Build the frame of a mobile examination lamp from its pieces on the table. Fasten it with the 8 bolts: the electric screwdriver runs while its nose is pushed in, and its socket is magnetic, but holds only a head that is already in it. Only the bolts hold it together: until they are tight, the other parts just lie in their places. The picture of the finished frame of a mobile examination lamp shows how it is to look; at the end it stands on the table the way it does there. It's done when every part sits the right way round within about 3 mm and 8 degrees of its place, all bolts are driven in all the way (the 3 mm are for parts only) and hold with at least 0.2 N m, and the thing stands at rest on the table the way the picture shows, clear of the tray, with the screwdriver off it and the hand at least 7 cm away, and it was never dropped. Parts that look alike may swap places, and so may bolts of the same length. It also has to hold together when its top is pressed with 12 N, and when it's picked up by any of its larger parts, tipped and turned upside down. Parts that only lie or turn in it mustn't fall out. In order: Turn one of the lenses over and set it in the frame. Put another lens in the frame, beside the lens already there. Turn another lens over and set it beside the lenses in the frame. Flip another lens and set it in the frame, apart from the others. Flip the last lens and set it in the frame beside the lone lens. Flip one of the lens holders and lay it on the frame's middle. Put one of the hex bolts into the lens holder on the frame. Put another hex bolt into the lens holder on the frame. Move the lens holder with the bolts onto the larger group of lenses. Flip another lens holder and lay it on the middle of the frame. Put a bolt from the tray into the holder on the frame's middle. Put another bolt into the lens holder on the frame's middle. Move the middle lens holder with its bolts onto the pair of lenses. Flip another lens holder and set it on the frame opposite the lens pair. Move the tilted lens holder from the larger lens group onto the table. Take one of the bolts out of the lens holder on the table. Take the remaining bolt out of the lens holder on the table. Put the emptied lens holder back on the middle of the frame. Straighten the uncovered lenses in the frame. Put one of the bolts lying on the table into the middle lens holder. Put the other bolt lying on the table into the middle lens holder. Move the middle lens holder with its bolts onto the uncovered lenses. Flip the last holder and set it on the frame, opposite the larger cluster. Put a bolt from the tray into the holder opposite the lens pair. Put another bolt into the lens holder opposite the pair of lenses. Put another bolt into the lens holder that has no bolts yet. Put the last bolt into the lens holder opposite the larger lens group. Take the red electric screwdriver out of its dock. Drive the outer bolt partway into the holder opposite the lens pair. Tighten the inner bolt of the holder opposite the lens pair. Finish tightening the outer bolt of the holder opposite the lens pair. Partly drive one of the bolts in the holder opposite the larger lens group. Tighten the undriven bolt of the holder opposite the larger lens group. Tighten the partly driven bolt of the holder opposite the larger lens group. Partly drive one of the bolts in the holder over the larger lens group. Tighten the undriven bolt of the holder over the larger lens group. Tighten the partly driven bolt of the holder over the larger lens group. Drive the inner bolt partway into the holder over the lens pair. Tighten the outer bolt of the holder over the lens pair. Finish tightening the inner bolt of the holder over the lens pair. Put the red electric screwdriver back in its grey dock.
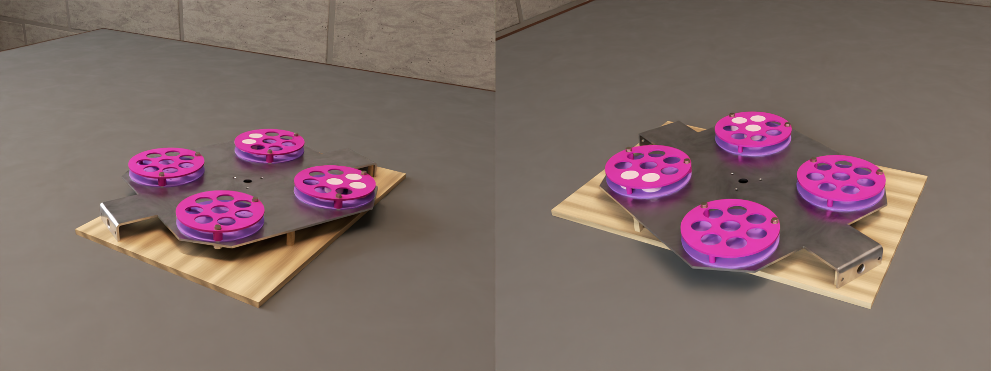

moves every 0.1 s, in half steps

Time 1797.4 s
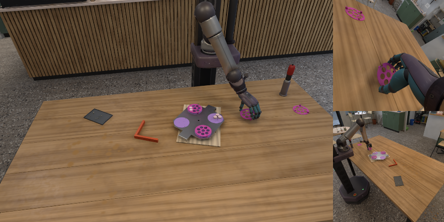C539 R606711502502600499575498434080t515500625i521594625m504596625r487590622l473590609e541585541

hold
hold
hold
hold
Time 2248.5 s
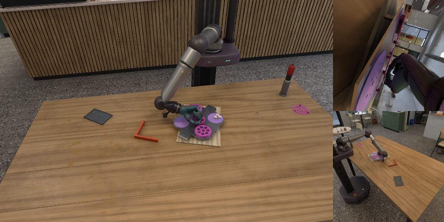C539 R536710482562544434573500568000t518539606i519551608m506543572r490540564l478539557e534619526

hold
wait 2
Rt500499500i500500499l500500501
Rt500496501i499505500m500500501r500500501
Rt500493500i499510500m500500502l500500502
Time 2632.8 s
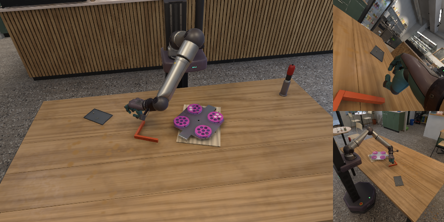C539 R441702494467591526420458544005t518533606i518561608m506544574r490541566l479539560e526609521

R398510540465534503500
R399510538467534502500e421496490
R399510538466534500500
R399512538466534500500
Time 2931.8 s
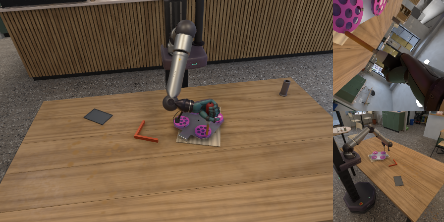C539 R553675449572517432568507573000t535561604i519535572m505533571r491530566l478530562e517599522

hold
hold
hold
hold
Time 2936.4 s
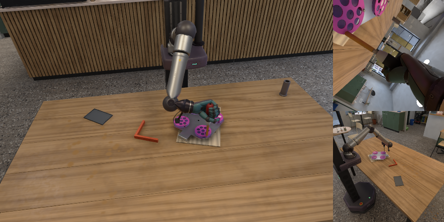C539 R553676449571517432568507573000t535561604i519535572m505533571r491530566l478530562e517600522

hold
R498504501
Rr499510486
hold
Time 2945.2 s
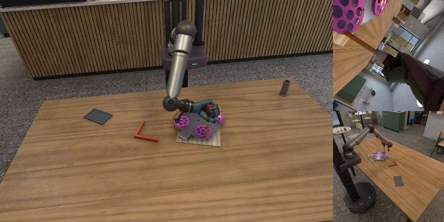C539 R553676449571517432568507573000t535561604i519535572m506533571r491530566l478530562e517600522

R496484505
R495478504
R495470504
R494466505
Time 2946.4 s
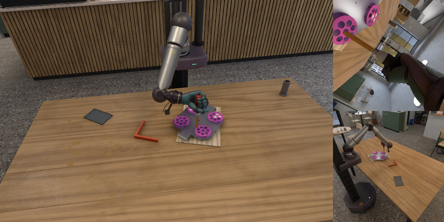C539 R540670460571515432568507573000t535561604i520535572m506533571r491530566l478530562e512591526

R426504561m500510488
R432504556
R446502544
R461500531e473494507
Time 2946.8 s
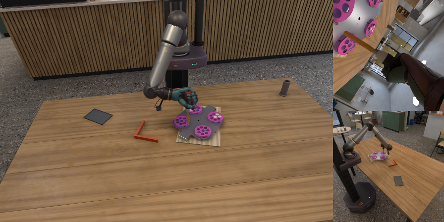C539 R530670468571515432568507573000t535561604i520535572m505533571r491530566l478530562e508589527

R477498519
R488498511
hold
hold
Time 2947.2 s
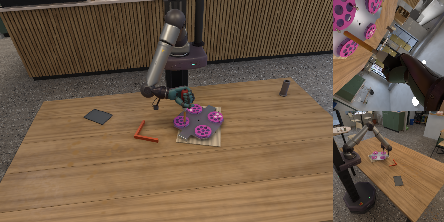C539 R526671471572515432568507573000t535561604i520535572m505533571r491530566l478530562e505589528

hold
Rl501509486
hold
hold
hold
hold
hold
Rr499511487
Ri501511484
hold
hold
hold
Rl502510486
hold
hold
hold
hold
hold
hold
Rr500511487
hold
hold
hold
hold
hold
hold
hold
hold
hold
Rr499510487
hold
hold
Ri500512485l501510487
hold
hold
hold
hold
hold
hold
hold
hold
hold
hold
hold
hold
hold
hold
hold
Rl501509486
hold
Ri501511484
hold
hold
hold
hold
Rl502510486
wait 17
R500500500
R498502497
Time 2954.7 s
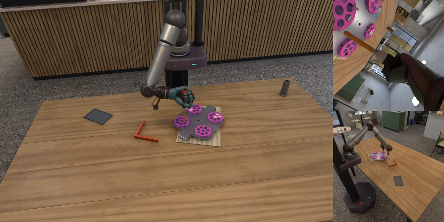C539 R526671471572515432568507573000t535561604i520534572m505533571r491530566l478530562e505589528

R498506494503502500500
R499508491m501510488
R500508493
R499506496
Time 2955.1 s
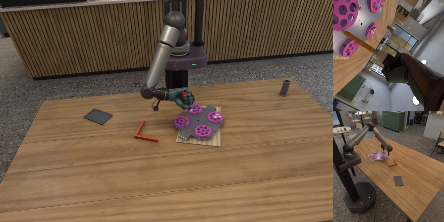C539 R526672470571516432568506573000t535561604i520534572m506533571r491530566l478530562e505590527

hold
hold
hold
hold
hold
R500498503m500510488
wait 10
Ri500512485
hold
hold
hold
hold
hold
hold
Ri501512484l501510487
hold
hold
Rm500510488r499510486
hold
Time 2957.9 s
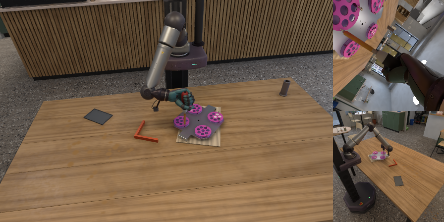C539 R526673469571516431569506573000t535561604i519535572m505533571r491530566l478530562e505591527

hold
hold
hold
hold
hold
hold
R501498502
hold
Rl502510486
hold
hold
hold
Rr500511487
hold
hold
hold
hold
hold
Rl501509486
hold
hold
hold
hold
hold
hold
hold
hold
hold
Rr499510486
Rl502510486
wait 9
R500500503
R500504503r499511487
R500510503
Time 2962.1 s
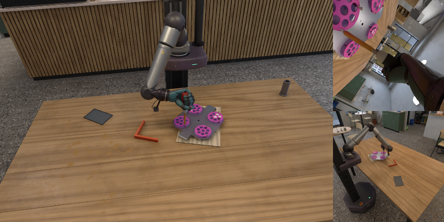C539 R526673469571516431569506573000t535561604i519535572m505533571r491530566l478530562e505591527

R501512502
hold
hold
hold
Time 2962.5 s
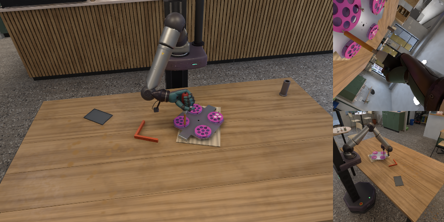C539 R526674469571516432569506573000t535561604i519535572m505533571r491530566l478530562e505592526

hold
hold
hold
hold
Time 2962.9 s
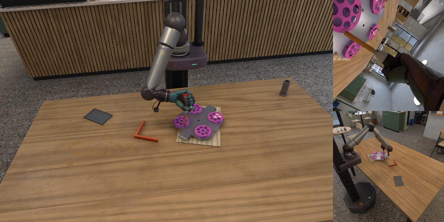C539 R526674469571517432568506573000t535561604i519535572m505533571r491530566l478530562e505592526

hold
hold
hold
hold
hold
hold
Rl501510487
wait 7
Rr500511487
hold
hold
hold
Rm501510487
hold
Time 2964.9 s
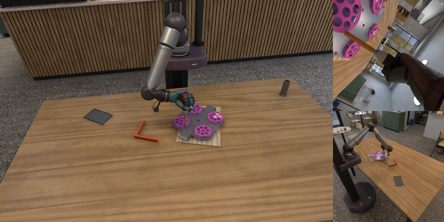C539 R526674469571517432568506573000t535561604i519535572m505533571r491530566l478530562e505592526

Rl502510486
R498500501499500498500
hold
Ri502511484
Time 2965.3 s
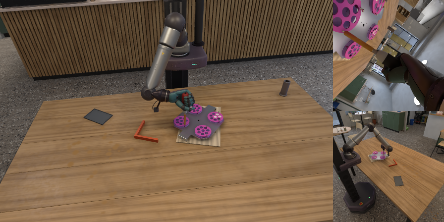C539 R526674469571517432568506573000t536561604i520534572m506533571r491530566l478530562e505592526

R500502503m500510488
hold
Rr499510486
hold
R500504503i501512485
hold
R498506501i500512485
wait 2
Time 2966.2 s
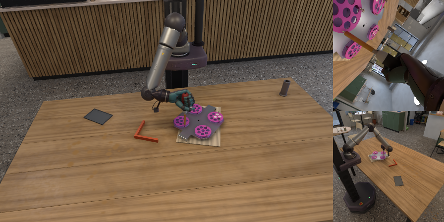C539 R526675469571517432568506573000t536561604i520534572m506533571r491530566l478530562e505592526

R501506502
hold
hold
hold
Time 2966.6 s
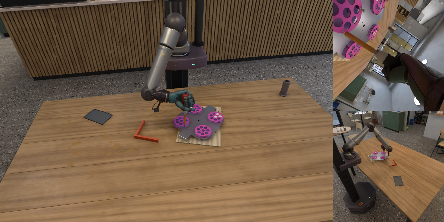C539 R526675469571517432568506573000t536561604i519534572m506533571r491530566l478530562e505592526

Rm500511488
Rl501509486
hold
Rr499511487
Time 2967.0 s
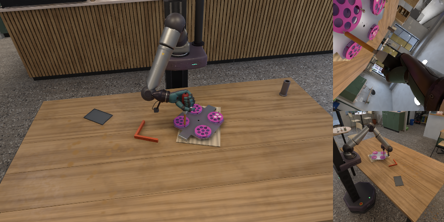C539 R526675469571517432568506573000t536561604i519534572m505533571r491530566l478530562e505592526

hold
hold
hold
hold
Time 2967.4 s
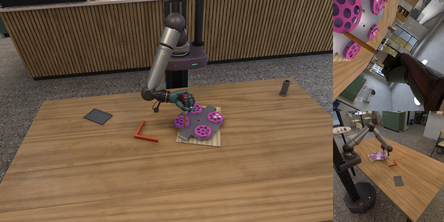C539 R526675469571517432568506573000t536561604i519534572m505533571r491530566l478530562e505592526

hold
hold
Rl502510487
hold
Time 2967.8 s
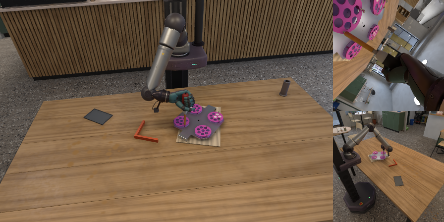C539 R526675469571517432568506573000t536561604i519534572m505533571r491530566l478530562e505592526

Rr500511487
hold
hold
hold
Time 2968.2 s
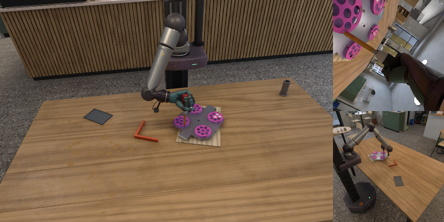C539 R526675469571517432568506573000t536561604i519535572m505533571r491531566l478530562e505592526

Rm501511488
hold
hold
hold
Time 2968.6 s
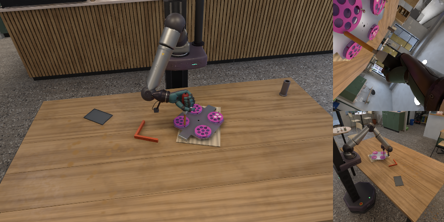C539 R526675469571517432568506573000t536561604i519535572m506533571r491531566l478530562e505592526

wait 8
Rr499510487
hold
hold
Rm500511488
hold
hold
hold
hold
hold
hold
hold
Rl501509486
hold
hold
hold
hold
hold
R500500503i501511484
R498496504l502510486
R498492504
R496486505
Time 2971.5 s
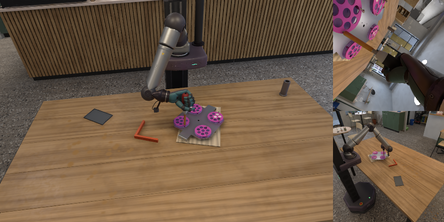C539 R526675469571517432568506573000t536561604i520534572m505533571r491530566l478530562e505592526

R496480505
R498472504
R499470506
R501472512
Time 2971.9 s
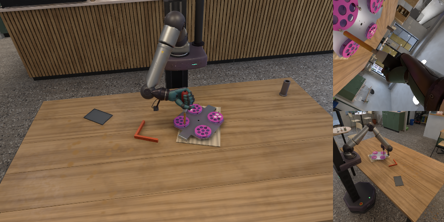C539 R526672470571516431569506573000t536561604i520534572m505533571r491530566l478530562e505590528

R502476523
R504486544i501512485
R506496563
R508502576e500472520
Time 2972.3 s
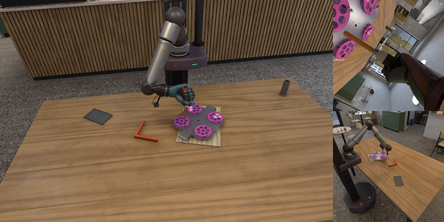C539 R527669475571516431569506572000t536561604i520535572m505533571r491530566l478530562e506586530

R507506579e486470522
R508506569
R504506554
R503504535r500510487
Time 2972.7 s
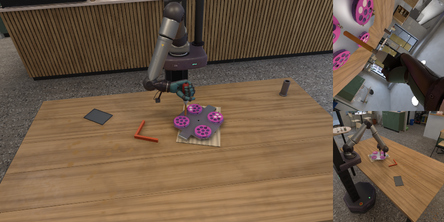C539 R528670486571515431569506572000t536561604i520535572m505533571r491530566l478530562e504582533

hold
hold
R500498503
hold
hold
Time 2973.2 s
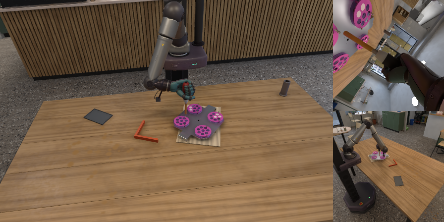C539 R528671488571516431569506572000t536561604i520535572m505533571r491530566l478530562e504582534

hold
hold
hold
hold
hold
Rl502510487
hold
hold
hold
hold
hold
hold
hold
hold
Rr499510486
hold
Ri500512484
hold
hold
Rl501509487
hold
hold
hold
hold
hold
hold
hold
Rr499510487
hold
hold
hold
hold
Ri501511484
hold
Rr500511487
Rl502510487
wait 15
Rr499510487
hold
hold
hold
hold
Ri501512485
hold
hold
hold
hold
hold
hold
hold
hold
hold
Rm500510488
hold
hold
hold
hold
hold
hold
R499500498
R499502496503498500500
R498506494
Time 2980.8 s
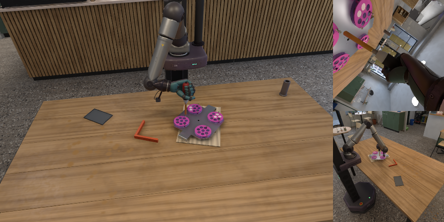C539 R528671487571516432568506573000t535561604i520535572m505533571r491530566l478530562e504582533

R498508494
R499508496
hold
Ri500511484
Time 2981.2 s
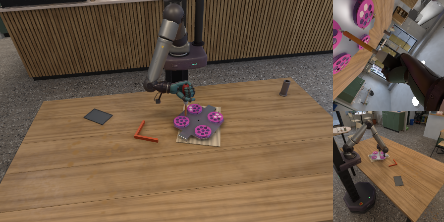C539 R528673486572516432568505573000t535561604i520535572m505533571r491530566l478530562e503584532

hold
hold
Rl501509486
hold
hold
hold
hold
hold
Ri501512484
hold
hold
Rl502510487
hold
hold
hold
hold
hold
hold
Rr500511487
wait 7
Rm501510488
hold
Ri501512485
hold
hold
Rr499510487
R500498500
hold
hold
hold
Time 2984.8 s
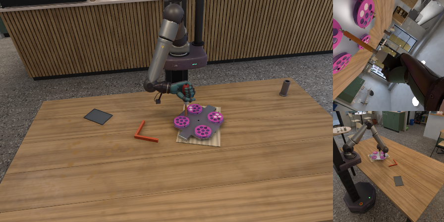C539 R528673486572516432568505573000t535561604i519534572m506533571r491530566l478530562e503584532

hold
hold
hold
Rm500510488
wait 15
Ri500511484
hold
hold
hold
hold
hold
hold
hold
hold
hold
hold
R500504503
R500512503e495512504
R498514501
R498510501
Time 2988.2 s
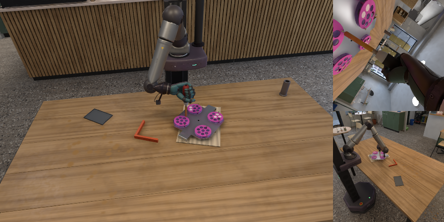C539 R528674486572516432568505573000t535561604i519535572m505533571r491530566l478530562e503585532

Ri501512484
hold
hold
Rm500511488
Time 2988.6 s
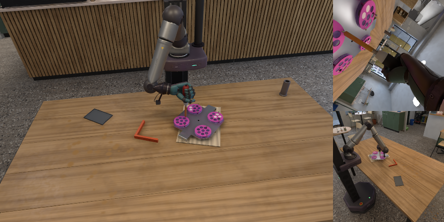C539 R528674486572517432568505573000t535561604i519535572m505533571r491530566l478530562e503585532

hold
hold
hold
hold
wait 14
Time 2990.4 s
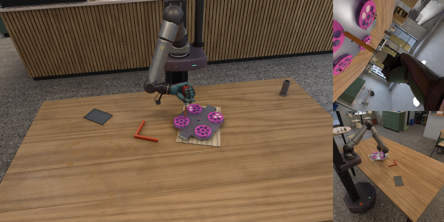C539 R528674486572517432568505573000t535561604i519535572m505533571r491530566l478530562e503585532

hold
Ri501512485
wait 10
R501504502
hold
hold
R501504502l501510487
R501506502
hold
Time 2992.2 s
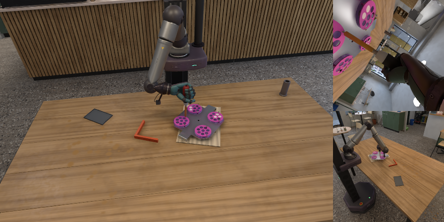C539 R528675486572517432568505573000t535561604i520535572m505533571r491531566l478530562e503585532

hold
hold
hold
R500504503
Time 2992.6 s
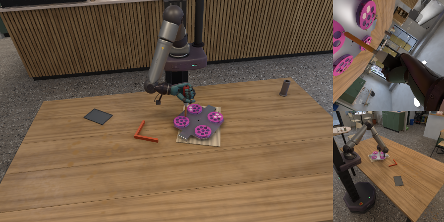C539 R528675486572518432568505573000t535561604i520535572m505533571r491531566l478530562e503585532

Rm501510488
hold
hold
hold
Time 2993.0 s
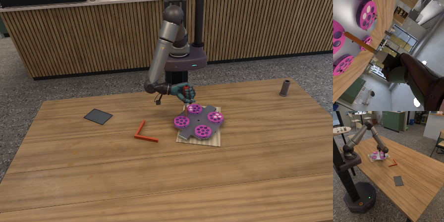C539 R528675486572518432568505573000t535561604i520535572m506533571r491531566l478530562e503585532

hold
hold
Rr500510487
hold
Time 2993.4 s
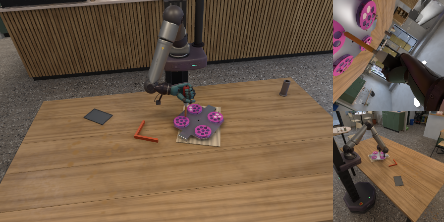C539 R528675486572518432568505573000t535561604i520535572m506533571r491531566l478530562e503585532

hold
hold
Ri501511484
hold
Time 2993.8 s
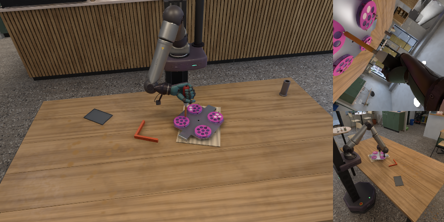C539 R528675486572517432568505573000t535561604i520535572m506533571r491531566l478530562e503585532

hold
hold
hold
hold
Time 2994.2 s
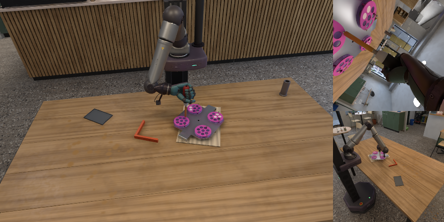C539 R528675486572517432568505573000t535561604i520534572m506533571r491531566l478530562e503585532

hold
hold
Rm500511488
hold
hold
hold
hold
hold
hold
hold
hold
Ri501512485
hold
hold
hold
hold
Rr499510487
hold
hold
Rl502509486
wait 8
R500504500i500512485
